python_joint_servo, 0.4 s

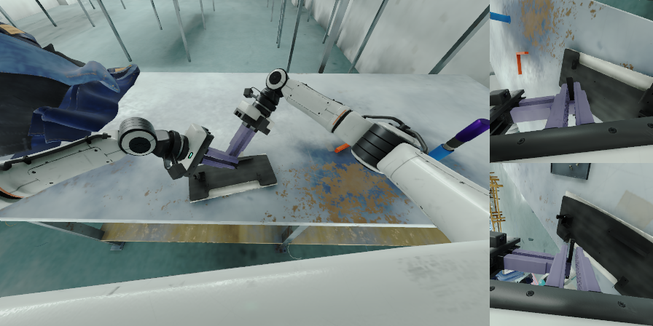R joints 66 16 -63 56 107 -92 15, 480 3 108, -42 60 -68, 18 -68 -71, 16. L joints 64 45 -78 114 79 -46 -87, 448 1 114, 19 -69 -70, -41 59 -70, 10. Torso joints 328. Base. Head -6 54. Camera 143 -8 527, 59 -6 -81, -10 -99 0
right.servo_j([1.156, 0.272, -1.097, 0.980, 1.872, -1.613, 0.270])
right.gripper.move(0.016)
left.servo_j([1.120, 0.785, -1.357, 1.981, 1.382, -0.803, -1.527])
left.gripper.move(0.010)
torso.move(0.328)
base.move(0.000, 0.000, 0.000)
head.move(-0.105, 0.942)

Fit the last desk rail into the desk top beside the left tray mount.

right.servo_j([1.155, 0.273, -1.097, 0.983, 1.872, -1.612, 0.272])
right.gripper.move(0.000)
left.servo_j([1.119, 0.785, -1.356, 1.979, 1.384, -0.802, -1.530])
left.gripper.move(0.024)
